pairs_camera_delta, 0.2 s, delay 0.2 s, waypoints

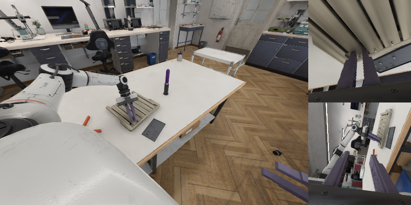R 364 208 312, -78 -41 46, 0 74 67, 46. L -135 113 679, 25 94 21, 88 -31 35, 13. Base. Head 38 42. Camera 1343, 0 -74 -67

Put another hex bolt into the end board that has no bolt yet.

R: position x=+0 y=+0 z=+0 rotation rx=-0.3 ry=-0.7 rz=-0.4 | L: position x=+0 y=+1 z=+1 rotation rx=+0.1 ry=+0.0 rz=-0.1 grip=+1 | base forward=+0 left=+0 turn_left=+0.0 | head pan=+0.2 tilt=+0.0
